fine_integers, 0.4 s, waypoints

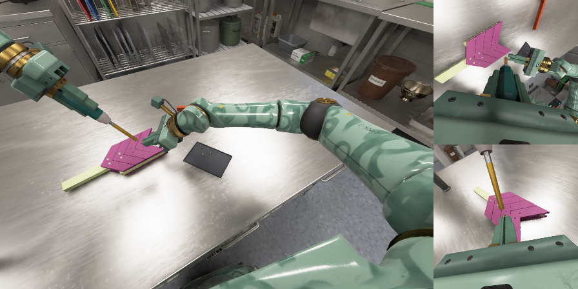R 570 80 87, 28 79 -54, 94 -34 -1, 2. L 604 183 223, -18 -49 -85, -29 -80 52, 30. Base. Head -18 52. Camera 185 -24 499, 58 -19 -79, -32 -95 0
56999,8020,8739,-19350,-13506,-10451,183,60398,18255,22341,25585,-4483,-1293,2994,0,0,0,-3214,9063

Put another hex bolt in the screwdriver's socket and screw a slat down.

57227,8773,8113,-19322,-13555,-10518,2,60387,18227,22377,25566,-4482,-1294,39,0,34,-8,-3191,9063
